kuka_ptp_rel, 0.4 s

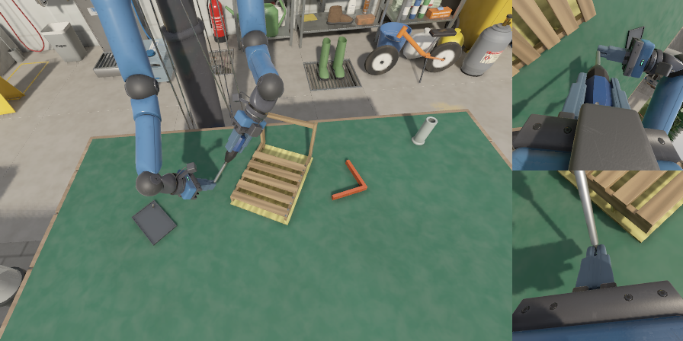R joints 22 16 60 42 -96 65, 482 -219 57, 0 72 -69, 100 0 0, 2. L joints -23 14 89 36 -87 27, 484 -101 186, -2 -63 -77, 0 -77 63, 34. Torso joints 760. Base. Camera 994 -290 802, -52 26 -81, 53 85 -6

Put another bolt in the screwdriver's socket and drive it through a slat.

R: PTP_REL {A1 -0.01, A2 -0.04, A3 0.08, A4 0.00, A5 -0.01, A6 0.03}
R: GRIP(4.3)
L: PTP_REL {A1 -0.51, A2 0.08, A3 -0.94, A4 -0.11, A5 1.00, A6 -0.10}
L: GRIP(23.3)
